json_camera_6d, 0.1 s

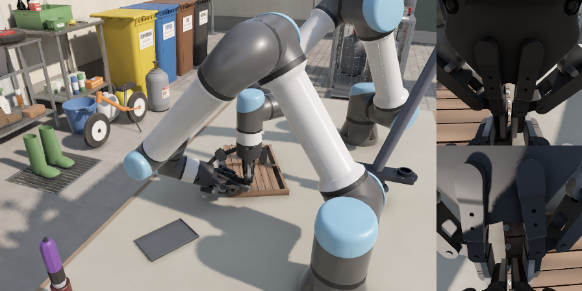R 92 116 1146, 1 88 48, 3 -48 88, 4. L 73 121 1148, 95 27 18, 3 47 -88, 30. Camera 1454, -2 -88 -47
{"right": {"position": [0.092, 0.116, 1.146], "rotation": [-1.000, 0.000, 0.029, 0.025, -0.478, 0.878], "gripper": 0.004}, "left": {"position": [0.073, 0.121, 1.148], "rotation": [0.325, -0.840, -0.434, 0.030, 0.468, -0.883], "gripper": 0.030}}

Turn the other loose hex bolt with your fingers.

{"right": {"position": [0.092, 0.133, 1.155], "rotation": [-1.000, 0.021, -0.009, -0.018, -0.477, 0.878], "gripper": 0.000}, "left": {"position": [0.074, 0.121, 1.148], "rotation": [0.321, -0.840, -0.437, 0.022, 0.468, -0.884], "gripper": 0.000}}
